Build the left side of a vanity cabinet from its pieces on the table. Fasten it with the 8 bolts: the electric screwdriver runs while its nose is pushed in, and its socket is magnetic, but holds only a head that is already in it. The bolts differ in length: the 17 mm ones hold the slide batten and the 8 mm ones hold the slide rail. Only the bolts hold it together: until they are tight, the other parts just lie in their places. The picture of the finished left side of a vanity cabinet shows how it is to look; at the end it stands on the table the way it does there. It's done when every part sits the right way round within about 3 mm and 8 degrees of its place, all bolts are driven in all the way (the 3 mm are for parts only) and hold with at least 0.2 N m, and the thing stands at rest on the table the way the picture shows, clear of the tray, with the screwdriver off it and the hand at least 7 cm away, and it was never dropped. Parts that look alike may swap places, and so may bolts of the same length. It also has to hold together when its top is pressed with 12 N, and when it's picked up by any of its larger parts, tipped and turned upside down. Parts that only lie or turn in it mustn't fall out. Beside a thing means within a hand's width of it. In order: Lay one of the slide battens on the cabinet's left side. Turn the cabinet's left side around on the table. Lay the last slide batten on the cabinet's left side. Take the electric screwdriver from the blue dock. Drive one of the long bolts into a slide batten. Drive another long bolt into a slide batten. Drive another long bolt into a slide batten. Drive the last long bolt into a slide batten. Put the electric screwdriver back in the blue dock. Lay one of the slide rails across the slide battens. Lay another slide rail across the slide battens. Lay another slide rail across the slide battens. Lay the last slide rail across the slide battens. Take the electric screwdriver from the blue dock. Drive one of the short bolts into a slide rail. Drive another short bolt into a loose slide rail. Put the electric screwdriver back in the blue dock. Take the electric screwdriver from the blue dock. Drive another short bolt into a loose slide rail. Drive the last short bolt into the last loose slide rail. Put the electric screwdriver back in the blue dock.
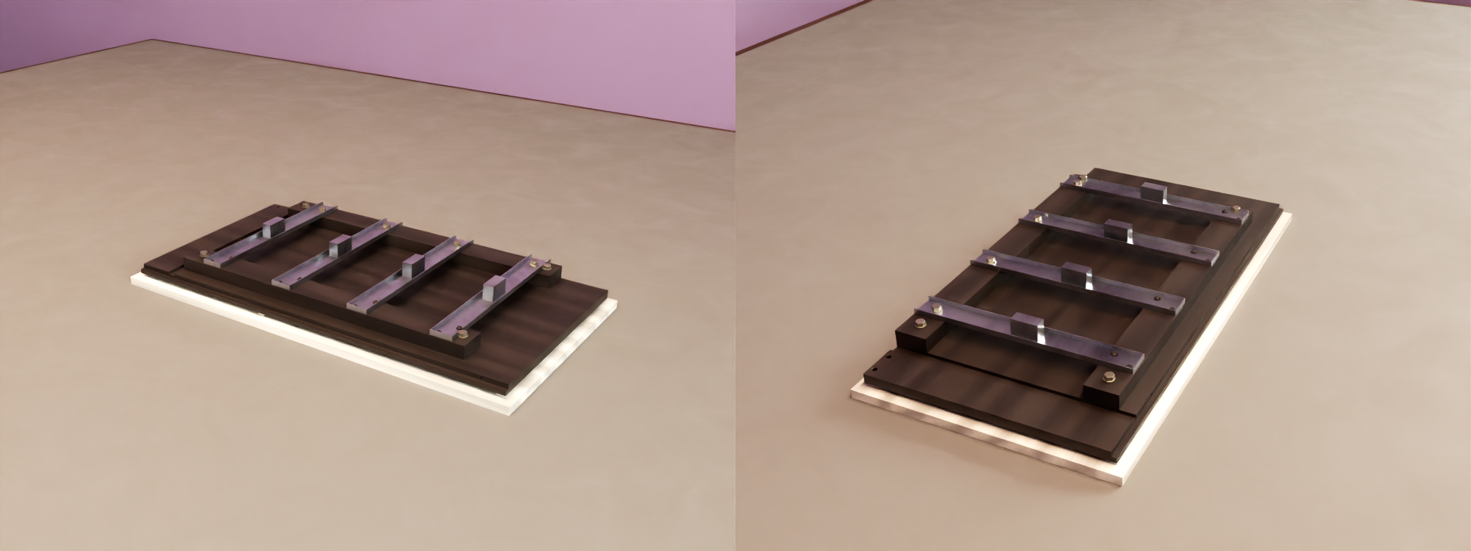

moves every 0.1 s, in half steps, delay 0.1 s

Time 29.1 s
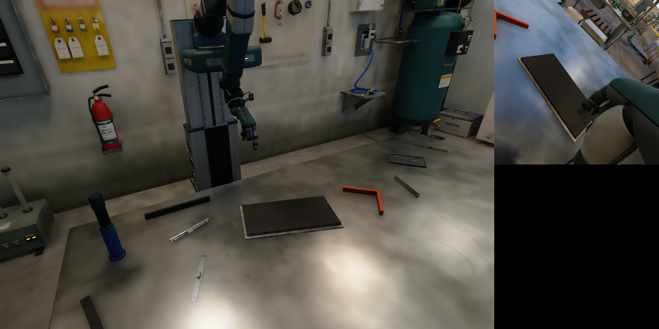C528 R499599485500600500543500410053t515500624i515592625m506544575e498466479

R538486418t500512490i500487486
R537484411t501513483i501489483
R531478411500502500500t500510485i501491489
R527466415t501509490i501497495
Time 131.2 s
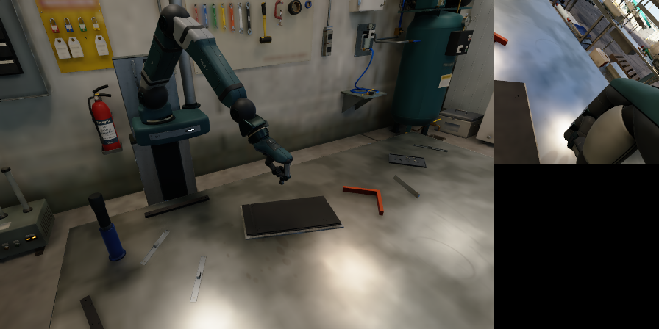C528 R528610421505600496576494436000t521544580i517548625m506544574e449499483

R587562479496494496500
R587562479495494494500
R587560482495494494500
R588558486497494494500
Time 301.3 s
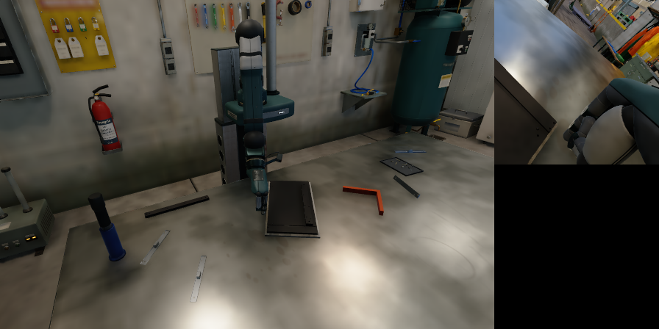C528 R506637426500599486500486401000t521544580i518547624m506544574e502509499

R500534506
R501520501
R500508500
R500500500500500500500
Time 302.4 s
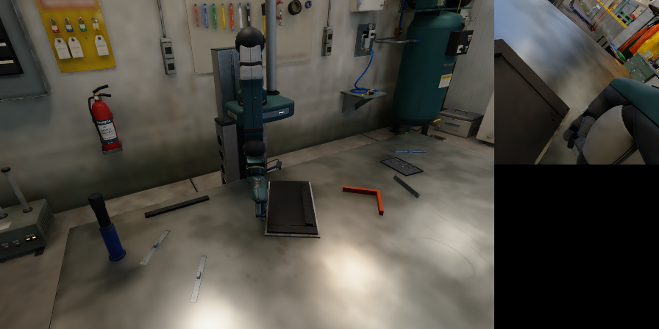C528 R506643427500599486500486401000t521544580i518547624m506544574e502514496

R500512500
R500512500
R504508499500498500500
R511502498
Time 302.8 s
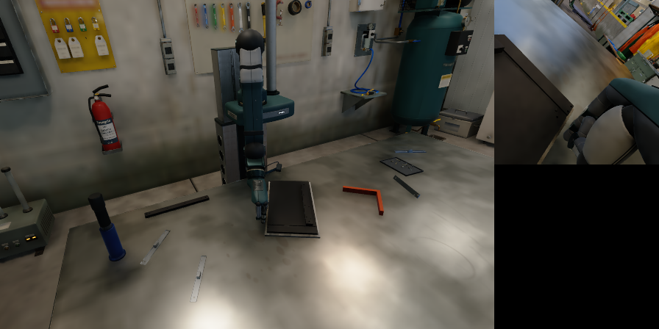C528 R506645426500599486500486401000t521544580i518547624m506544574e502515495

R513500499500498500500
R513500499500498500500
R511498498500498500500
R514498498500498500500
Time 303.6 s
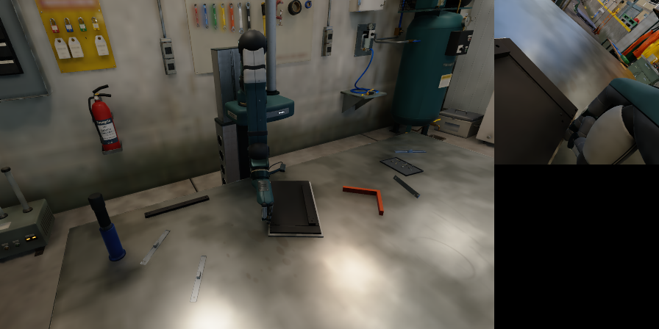C528 R511645426501599486504486401000t521544580i518547624m506544574e505515495

R514502498
R513502499500498500500
R511502498500498500500i500502501
R510500499500498500500i500502501
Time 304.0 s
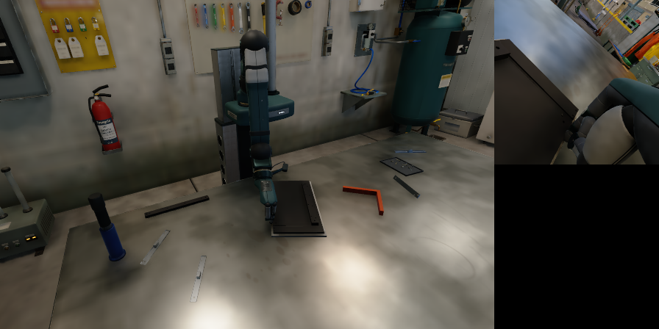C528 R514645425501599486505486401000t521544580i518545624m506544574e506516495

R511500500500498500500
R511500498500496500500
R511502498
R511502498500498500500
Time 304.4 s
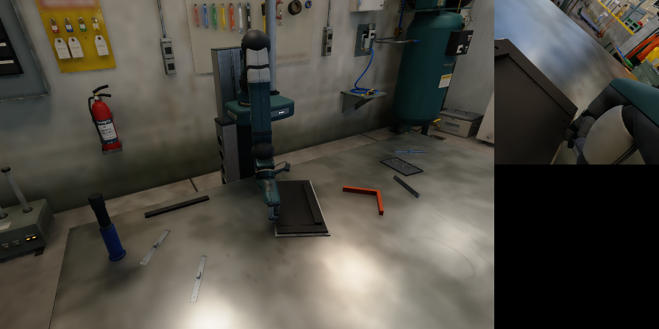C528 R516645425501599486507486401000t521544580i518547624m506544574e508516495

R510502499500498500500
R511502498
R513504499500498500500
R513502499500496500500
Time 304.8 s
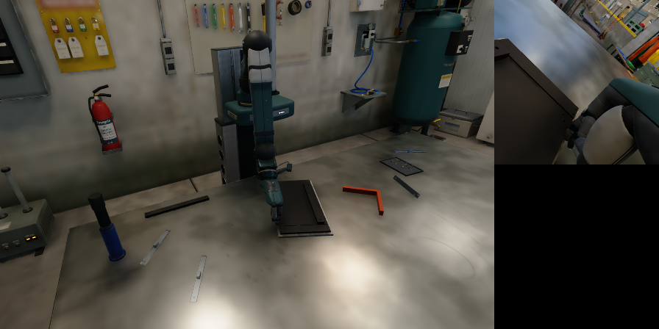C528 R518645424501599486508486401000t521544580i518547624m506544574e509516495

R513502499
R513504499
R513504499500498500500
R513502499
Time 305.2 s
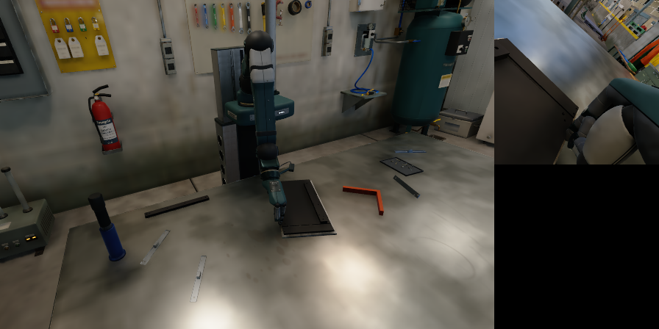C528 R521645424501599486510486401000t521544580i518547624m506543574e510516495

R500498500
R494502500
R494500500
hold
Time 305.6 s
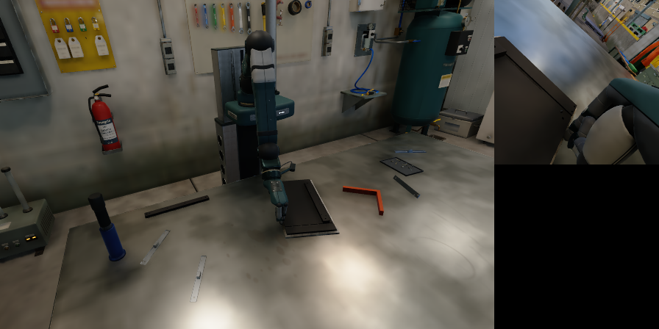C528 R521645424501599486510486401000t521544580i518547624m506544574e510516495

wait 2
Ri499501500
hold
R497496500
R494490500500502500500
R494474500i500502501
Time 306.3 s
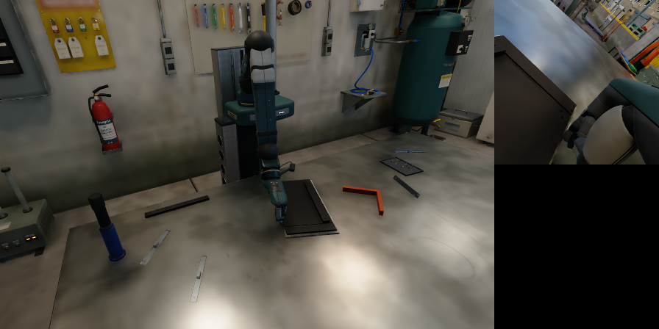C528 R521644424501599486510486401000t521544580i517546624m506544574e510515496

R499454499
R503446500500500500500
R503446500
R501462499
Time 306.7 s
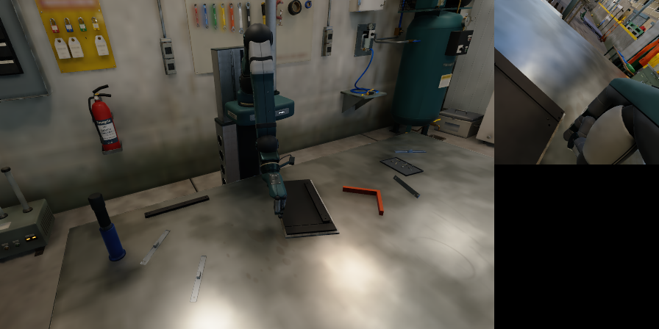C528 R520634424502599486510486401000t521544580i518548625m506544574e509508501

hold
hold
R500500500
hold
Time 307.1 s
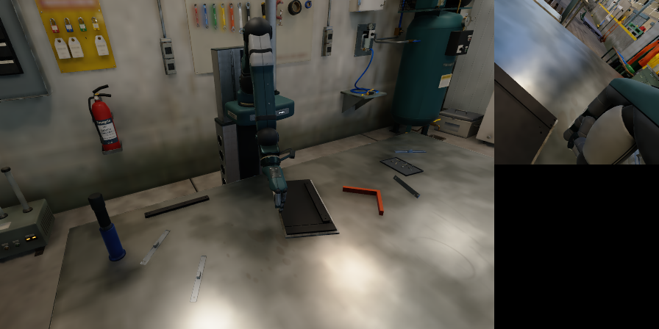C528 R520632424501599486510486401000t521544580i518548625m506544574e509506502

hold
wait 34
R508500506500498500500
R525500518500494500500
R544500536500490500500
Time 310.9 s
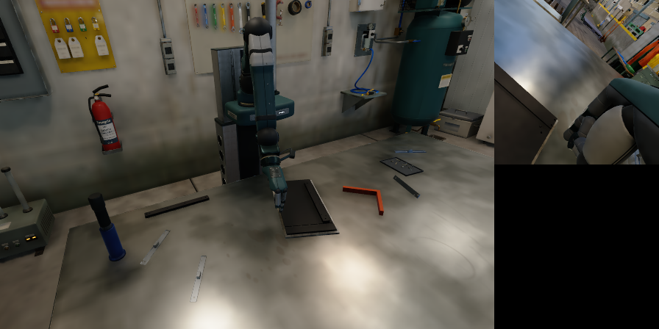C528 R523632426502599486511486402000t521544580i518548625m506544574e510506502

R559502554500486500500
R568506565500484500500
R571508568500484500500
R573508569500482500500
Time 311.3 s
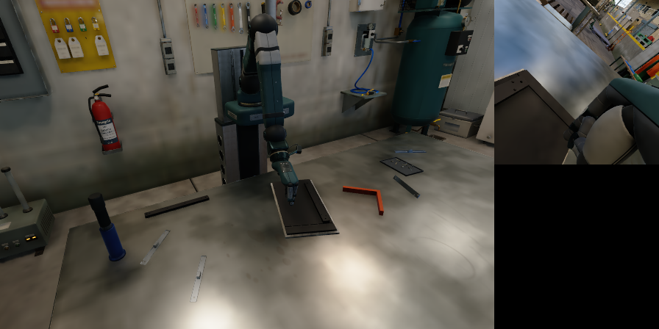C528 R536633438503599486522486403000t521544580i518548625m506544574e517503505

R568508573500482500500
R565506576501482499500
R562506579501482499500
R558506583500480500500
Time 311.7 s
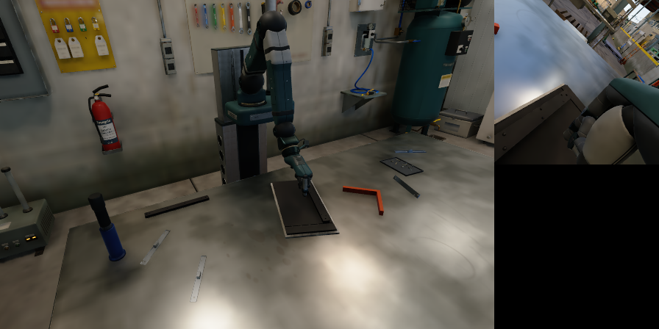C528 R549634453505599487534486407000t521544580i518548625m506544574e524501509

R555506585500480500500
R552504588501480499500
R549504591501480499500
R542506589501480499500
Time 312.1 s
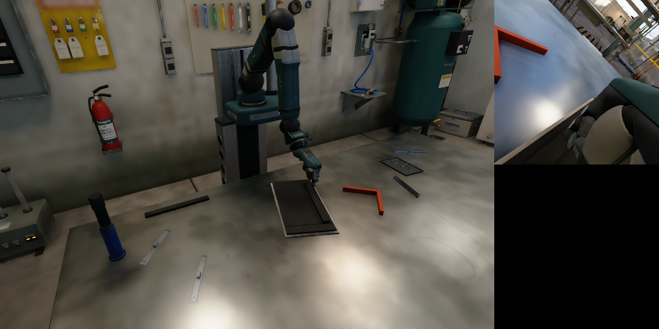C528 R558635469506599487546486412000t521544580i518548625m506544574e532500514

R533510579501482499500
R522518562501488499500
R514526536501492499500
R508532517
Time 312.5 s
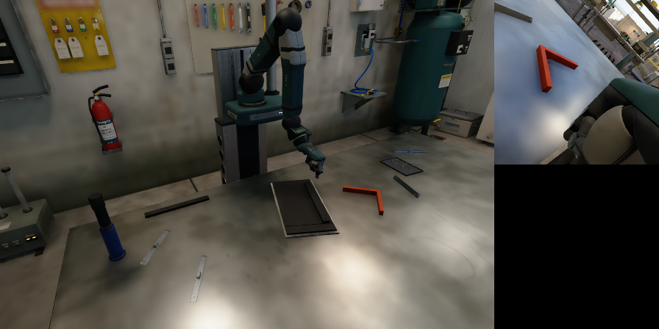C528 R564638484508599488555486418000t521544580i518548625m506544574e538502515

R504532504500498500500
R501526501
R501514499
hold
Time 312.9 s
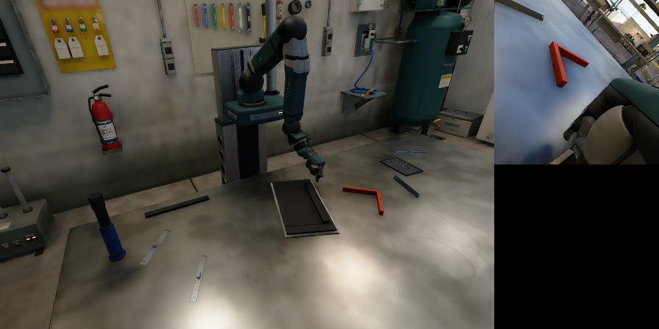C528 R564644484508599488556486418000t521544580i518548625m506544574e541507512

hold
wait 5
R500504500
R501510501
R501512501
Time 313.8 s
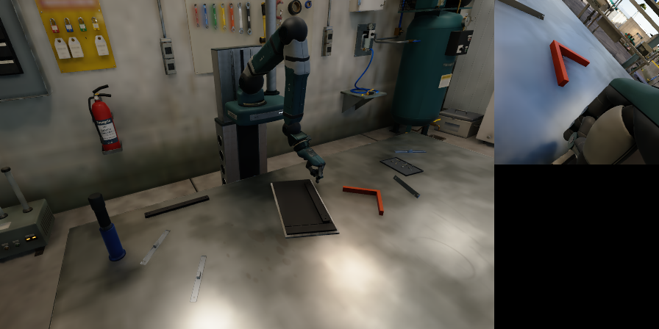C528 R564645485508599488556486418000t521544580i518548625m506544574e541508512

R501512501
R500510500
R494506500
R490504501501502501500
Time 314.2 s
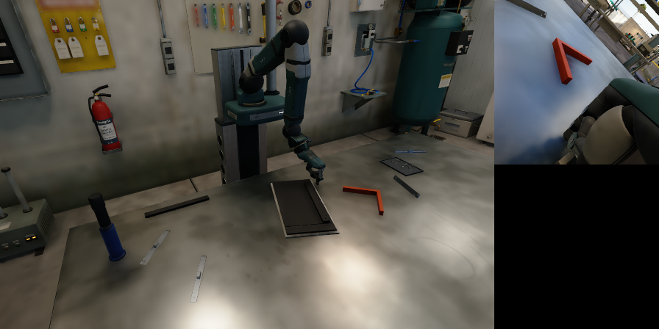C528 R564646485508599488556486418000t521544580i518548625m506544574e542510511

R487504501501504501500
R486504500
R484504501500504500500
R484504501i499499500
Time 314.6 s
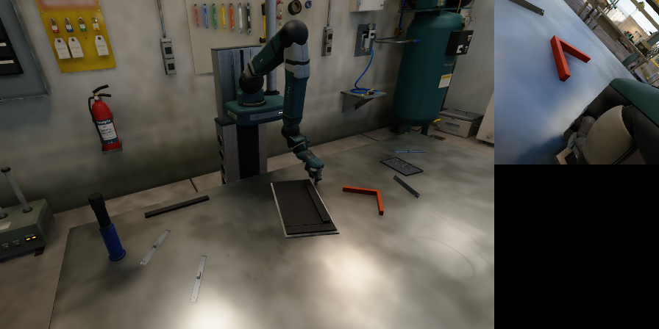C528 R563646485508599488554486417000t521544580i518548625m506544574e541510510

R483504499501504501500
R485504498
R485504498
R486504500500502500500
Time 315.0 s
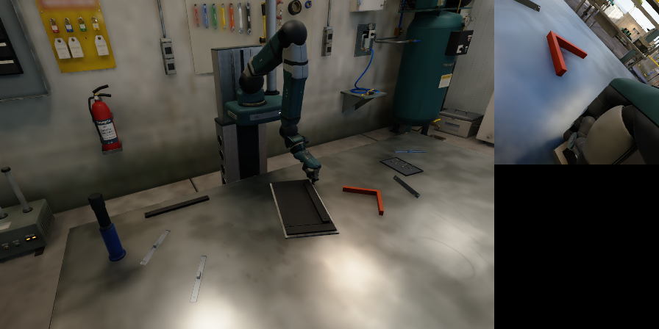C528 R560646484507599488552486416000t521544580i517546624m506544574e540510510

R484504501500504500500
R484504501
R484504501501504501500i499502501
R484504501
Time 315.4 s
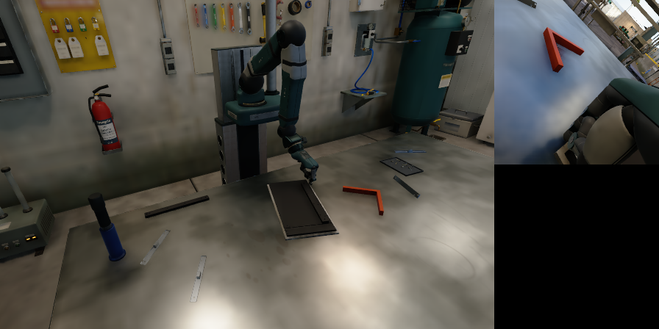C528 R557646485507599488550486415000t521544580i517546624m506544574e538510509

R486504500501502501500i499503501
R486504500501502501500
R485504498501504501500
R485504498
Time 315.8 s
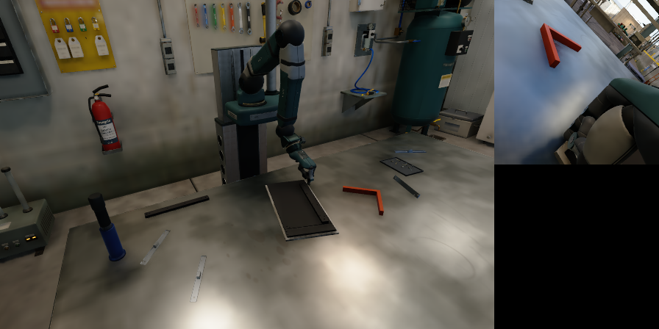C528 R555646484507599488549487414000t521544580i517549625m506544574e537510508

R485504498501504501500
R486504500
R485504498501504501500i500499500
R485504498503504500500
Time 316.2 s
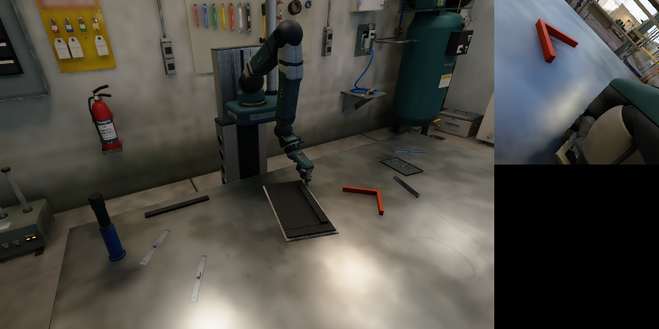C528 R553646484506599489547487413000t521544580i517549625m506544574e535509507

R486504500503504500500
R484504501503504503500i500499500
R483504499
R485504498501504501500
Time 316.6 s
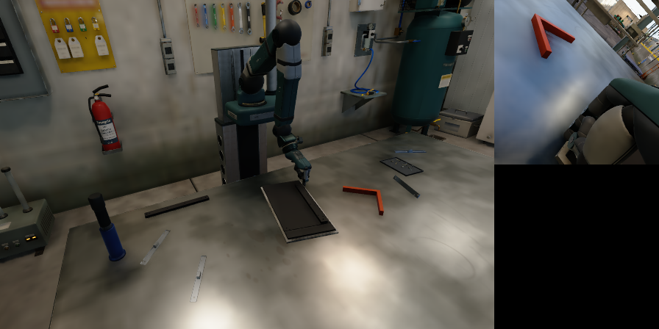C528 R550646484505599490545489411000t521544580i517547624m506544574e534509507

R486502500
R486502500501504501500
R485502498
R486502497501504501500i500502501
